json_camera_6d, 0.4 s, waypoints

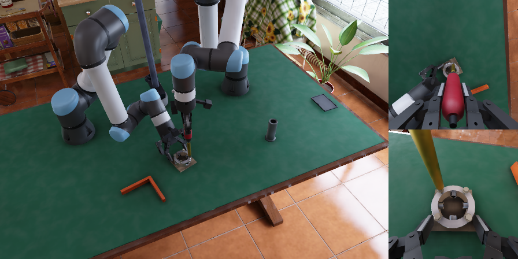R -71 104 1375, 43 89 15, -80 45 -40, 75. L -28 -13 1213, 4 71 70, 13 69 -71, 30. Camera 1825, -4 -71 -71
{"right": {"position": [-0.071, 0.104, 1.375], "rotation": [0.425, -0.053, -0.904, -0.798, 0.450, -0.402], "gripper": 0.075}, "left": {"position": [-0.028, -0.013, 1.213], "rotation": [0.990, -0.120, 0.068, 0.133, 0.695, -0.707], "gripper": 0.030}}

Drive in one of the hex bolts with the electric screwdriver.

{"right": {"position": [-0.071, 0.112, 1.384], "rotation": [0.435, -0.039, -0.900, -0.796, 0.451, -0.404], "gripper": 0.070}, "left": {"position": [-0.027, -0.010, 1.218], "rotation": [0.990, -0.122, 0.065, 0.133, 0.696, -0.706], "gripper": 0.015}}
